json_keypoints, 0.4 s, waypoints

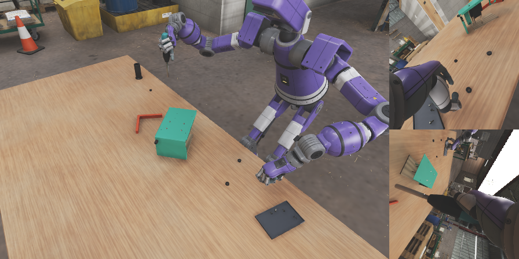R 567 -362 355, 94 -6 -34, 6 100 0, 0, tips 65 96 78, 21 36 85, 5 31 77, -12 23 56. L 500 324 39, 2 -1 -100, -86 51 -2, 12, tips 18 -28 107, 17 -67 108, 6 -43 74, -10 -40 66. Base. Camera 1108 654 845, -46 -61 -65, -80 60 0
{"right": {"points": [454.4, -354.7, 396.0, 566.4, -372.0, 355.0, 567.6, -352.0, 355.0], "thumb": [64.8, 96.2, 78.1], "index": [20.5, 35.6, 84.8], "middle": [4.6, 31.2, 77.1], "ring": [-11.6, 22.7, 56.4]}, "left": {"points": [497.9, 325.4, 158.5, 486.4, 331.8, 38.1, 514.3, 315.4, 38.9], "thumb": [17.5, -27.6, 106.6], "index": [17.3, -66.6, 107.8], "middle": [6.0, -43.4, 74.1], "ring": [-10.1, -40.2, 66.3]}, "base": [0.0, 0.0, 0.000]}

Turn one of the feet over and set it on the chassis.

{"right": {"points": [454.1, -354.6, 397.3, 565.8, -371.8, 355.8, 567.1, -351.8, 355.7], "thumb": [64.2, 95.5, 79.6], "index": [21.0, 35.3, 75.6], "middle": [4.8, 32.7, 68.8], "ring": [-11.3, 27.2, 50.8]}, "left": {"points": [485.7, 303.7, 114.0, 474.1, 310.2, -6.4, 502.2, 293.7, -5.6], "thumb": [16.8, -27.4, 106.8], "index": [17.8, -66.4, 107.9], "middle": [5.9, -43.5, 73.8], "ring": [-10.1, -40.2, 66.5]}}
